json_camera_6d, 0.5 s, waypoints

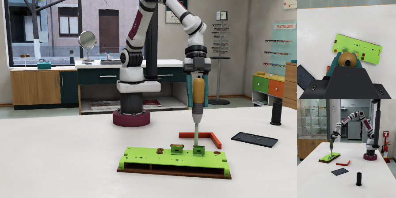R 150 13 926, 1 98 -18, -100 0 -6, 35. Camera 385, 1 -98 -20
{"arm": {"position": [0.150, 0.013, 0.926], "rotation": [0.059, -0.178, -0.982, -0.998, 0.001, -0.060], "gripper": 0.035}}

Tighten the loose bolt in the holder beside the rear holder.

{"arm": {"position": [0.148, 0.013, 0.927], "rotation": [0.059, -0.178, -0.982, -0.998, -0.001, -0.060], "gripper": 0.000}}
